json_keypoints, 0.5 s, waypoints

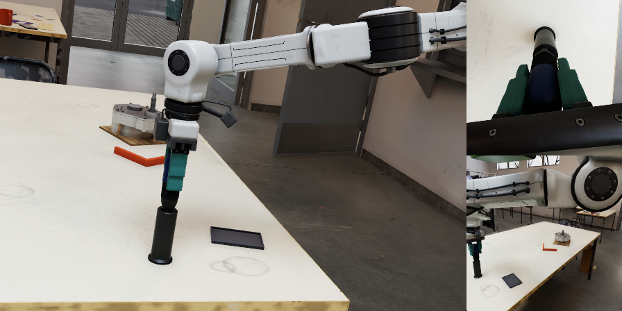R 946 -4 163, 0 1 -100, 5 100 1, 34. Base. Camera 1256 1110 553, -34 -90 -27, -94 30 17
{"arm": {"points": [946.7, -4.5, 282.6, 944.8, -30.6, 162.4, 947.6, 23.5, 162.8]}, "base": [0.0, 0.0, 0.000]}

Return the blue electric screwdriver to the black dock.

{"arm": {"points": [947.5, -5.0, 276.6, 946.6, -14.1, 156.5, 947.6, 5.9, 156.6]}}
